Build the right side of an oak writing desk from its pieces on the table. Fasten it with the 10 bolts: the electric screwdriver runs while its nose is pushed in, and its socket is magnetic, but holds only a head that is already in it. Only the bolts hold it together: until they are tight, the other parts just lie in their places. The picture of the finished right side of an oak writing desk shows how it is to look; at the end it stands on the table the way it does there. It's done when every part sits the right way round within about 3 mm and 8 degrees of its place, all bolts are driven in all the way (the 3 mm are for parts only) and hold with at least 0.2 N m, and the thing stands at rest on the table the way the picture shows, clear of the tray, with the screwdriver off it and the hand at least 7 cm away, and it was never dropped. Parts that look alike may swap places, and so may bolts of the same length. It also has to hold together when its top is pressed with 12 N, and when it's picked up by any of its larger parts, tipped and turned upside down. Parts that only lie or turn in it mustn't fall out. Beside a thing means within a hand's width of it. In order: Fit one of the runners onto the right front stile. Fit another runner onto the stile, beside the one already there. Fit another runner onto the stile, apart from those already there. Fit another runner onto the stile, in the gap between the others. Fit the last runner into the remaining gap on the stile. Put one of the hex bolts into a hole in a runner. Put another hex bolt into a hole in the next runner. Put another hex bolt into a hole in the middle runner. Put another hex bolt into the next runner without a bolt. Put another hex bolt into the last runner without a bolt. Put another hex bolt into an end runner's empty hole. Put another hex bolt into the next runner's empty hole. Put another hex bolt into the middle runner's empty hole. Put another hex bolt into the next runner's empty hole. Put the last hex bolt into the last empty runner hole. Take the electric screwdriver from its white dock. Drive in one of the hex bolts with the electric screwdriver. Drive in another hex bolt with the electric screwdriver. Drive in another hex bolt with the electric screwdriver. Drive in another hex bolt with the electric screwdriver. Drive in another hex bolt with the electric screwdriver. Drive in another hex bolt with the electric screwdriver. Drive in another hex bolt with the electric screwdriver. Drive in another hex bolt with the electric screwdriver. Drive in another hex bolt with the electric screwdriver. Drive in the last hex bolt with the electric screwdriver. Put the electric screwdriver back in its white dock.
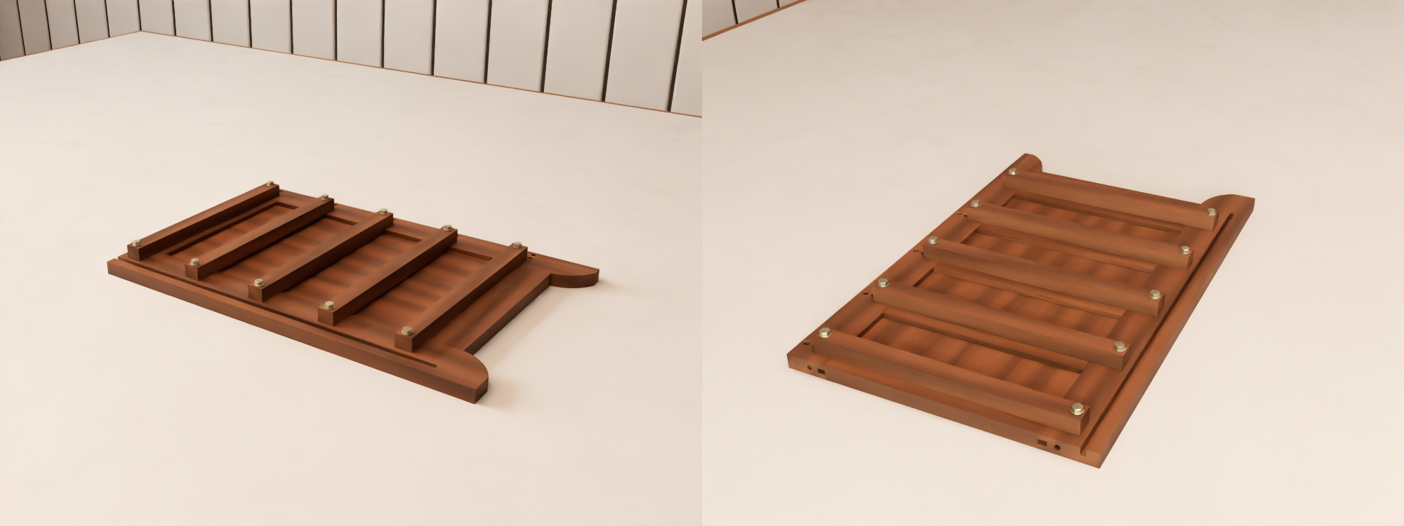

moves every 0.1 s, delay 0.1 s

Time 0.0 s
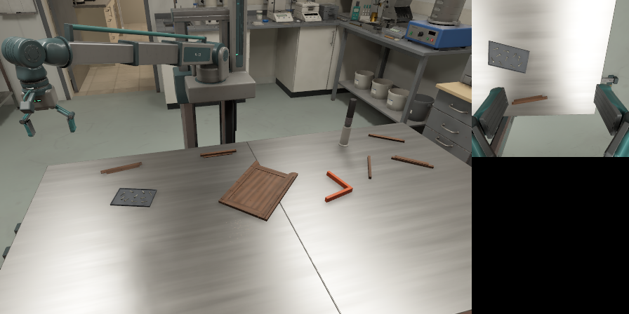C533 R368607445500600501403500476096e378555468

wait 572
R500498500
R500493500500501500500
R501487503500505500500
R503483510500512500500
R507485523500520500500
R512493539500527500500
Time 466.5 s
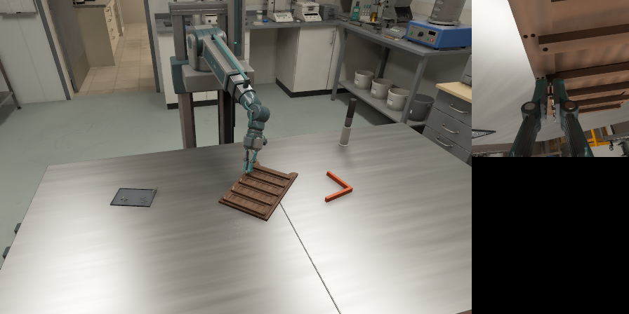C533 R513683509478584450585492449006e514625557

R502501501491500513500
R502502502492500512500
R502502501493500511500
R502501501494500508500
R501501500496500506500
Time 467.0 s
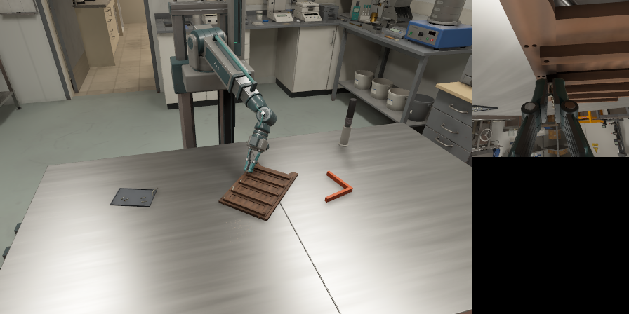C533 R514683510465574442586500449006e520631561

hold
R500500500
hold
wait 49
R501501500
R501502500
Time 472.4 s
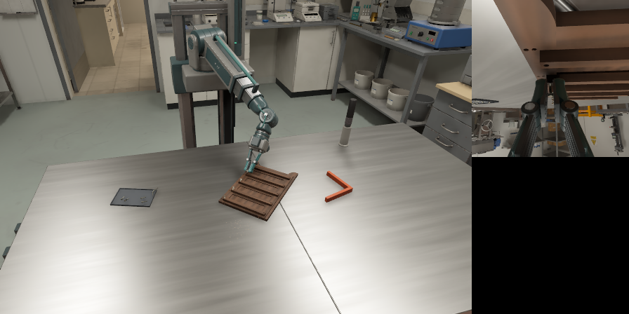C533 R514683510463572441586502449006e521632562

hold
hold
hold
hold
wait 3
R500500500500500500514
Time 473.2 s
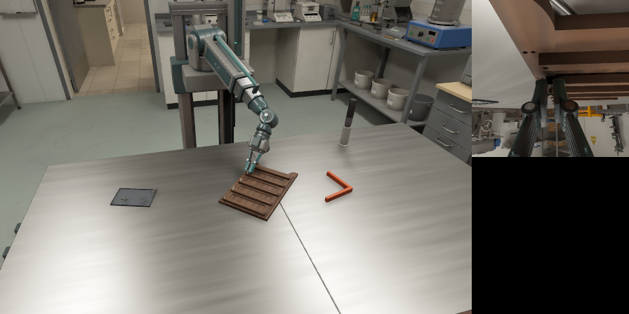C533 R514684510463572441586502449006e522632562

R500500500500500500504
hold
hold
hold
hold
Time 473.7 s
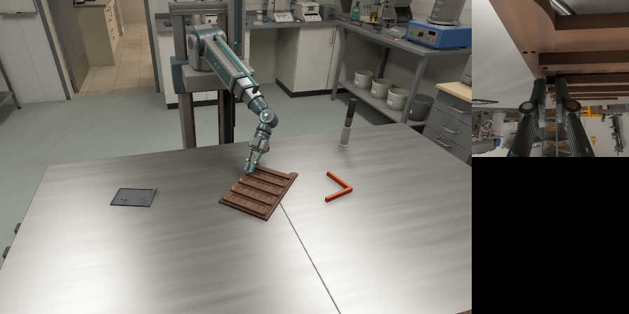C533 R514684510463572441586502449011e522632562

hold
hold
hold
hold
hold
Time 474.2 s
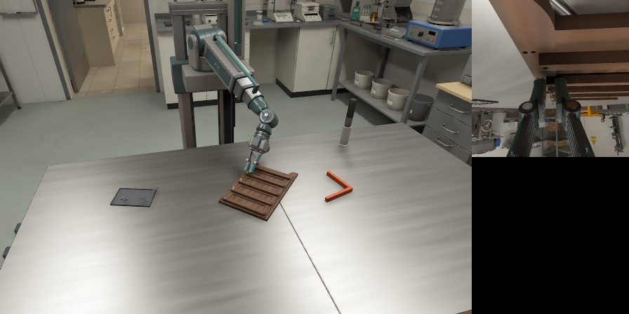C533 R514684510463572441586502449010e522632562

hold
hold
hold
hold
hold
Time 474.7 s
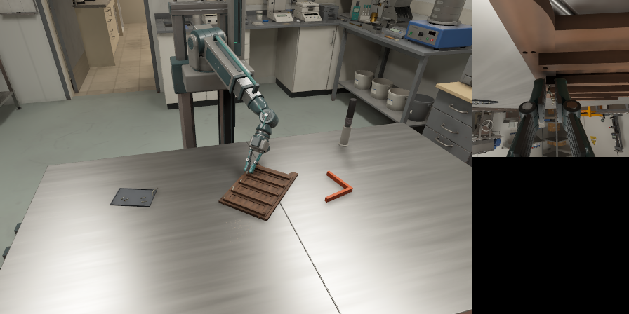C533 R514684510463572441586502449010e522632562

hold
hold
hold
hold
hold
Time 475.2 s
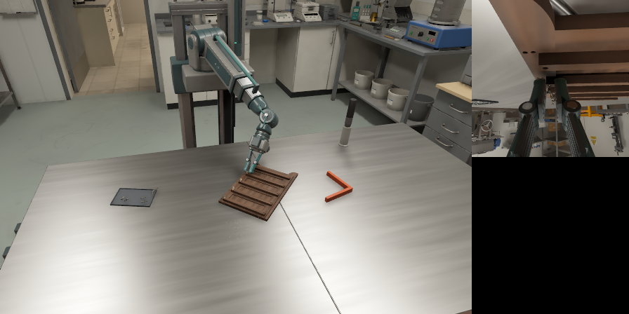C533 R514684510463572441586502449010e522632562

hold
hold
hold
hold
hold
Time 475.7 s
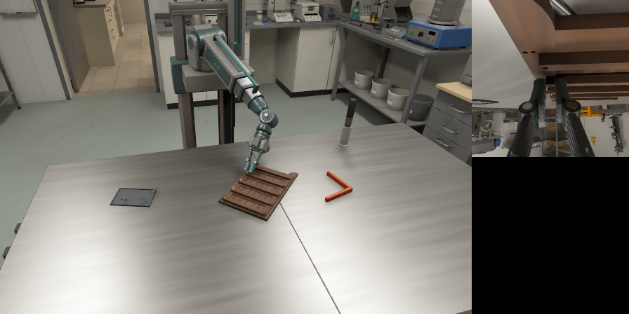C533 R514684510463572441586502449010e522632562

hold
hold
hold
hold
hold
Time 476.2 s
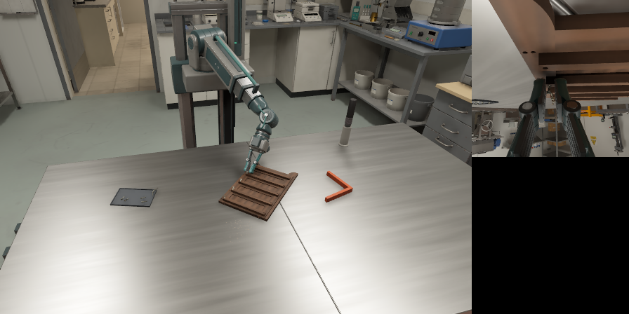C533 R514684510463572441586502449010e522632562

hold
hold
hold
hold
hold
hold
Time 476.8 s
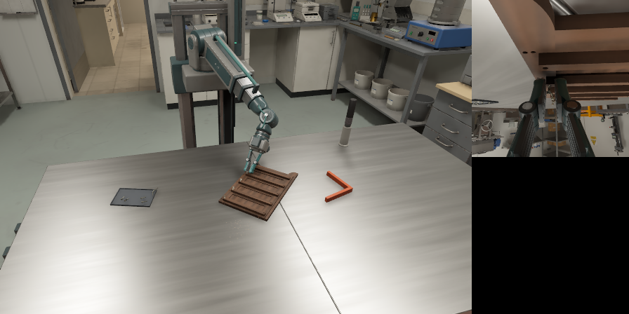C533 R514684510463572441586502449010e522632562

hold
hold
hold
hold
hold
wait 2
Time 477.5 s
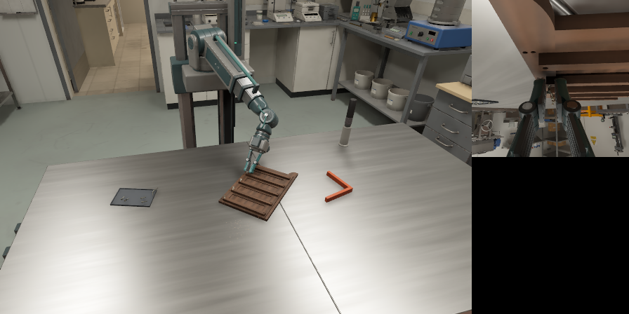C533 R514684510463572441586502449010e522632562

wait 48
R500497500
R499491499501501499500
R492482496506503496500
R482474493512507492500
R467473487517509488500
R454475480520510486500
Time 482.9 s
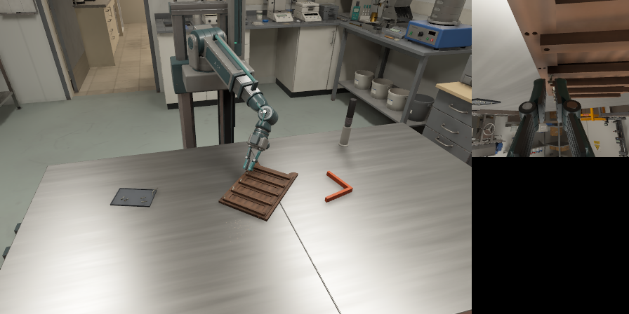C533 R511678508465577447584501445011e517623556

R443480475520510485500
R437482472519510485500
R435487473517510485500
R436491474516509486500
R436494475515509487500
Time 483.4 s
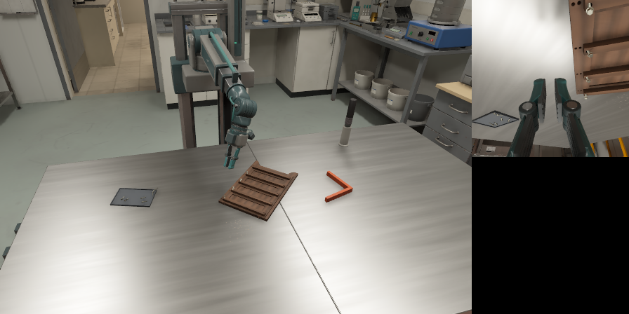C533 R489671499477594474576501435011e492611534

R435496473514508487500
R433496472513508487500
R432497471512508486500
R431499471512508486500
R432501471512509486500
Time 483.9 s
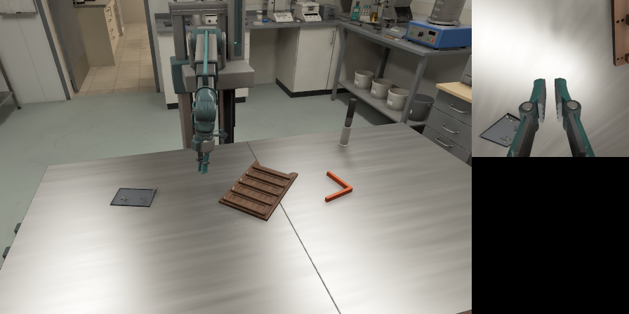C533 R463669488494600494568500427011e462608513

R433502472513509486500
R435503472513509485500
R435504471512509484500
R434507470512509482500
R435511469513510480500
